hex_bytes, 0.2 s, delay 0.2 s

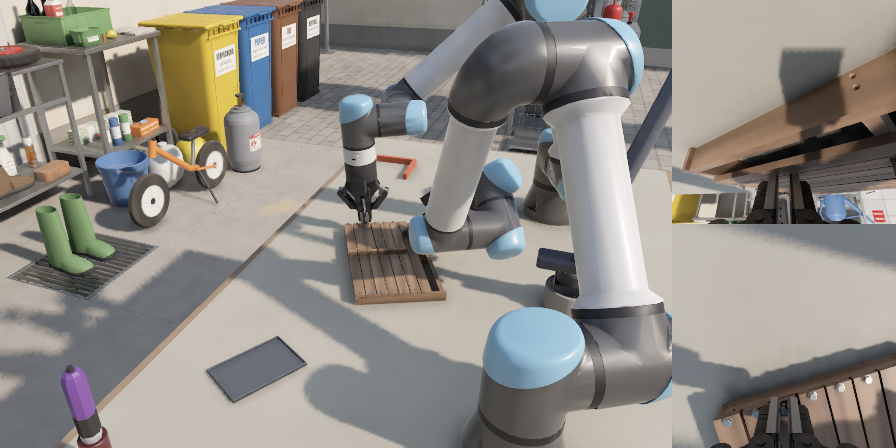R 62 639 1257, 9 99 7, 98 -7 -20, 6. L 169 643 1179, -58 68 45, -61 1 -80, 8. Camera 1454, -1 47 88, 100 2 0

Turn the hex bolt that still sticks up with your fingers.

800800800800800800FFF800800800800800800E68
